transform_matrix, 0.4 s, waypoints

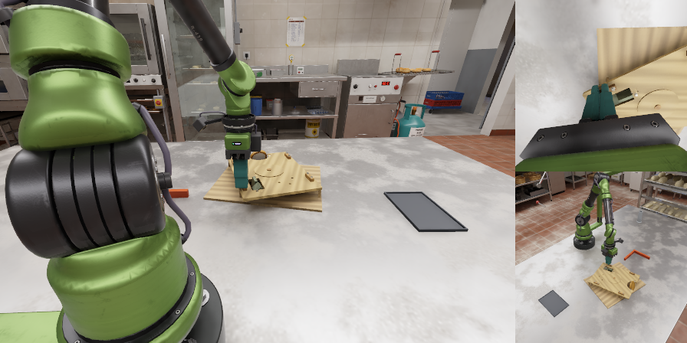R 318 -98 58, -1 0 -100, 100 -8 -1, 5. Camera -174 -122 314, 90 -2 -43, -3 -100 -1
matrix: 0.078 0.997 -0.006 0.318 0.997 -0.078 -0.001 -0.098 -0.001 -0.006 -1.000 0.058; gripper: 0.005

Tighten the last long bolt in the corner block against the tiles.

matrix: 0.216 0.976 -0.001 0.319 0.976 -0.216 -0.008 -0.097 -0.008 0.000 -1.000 0.057; gripper: 0.011
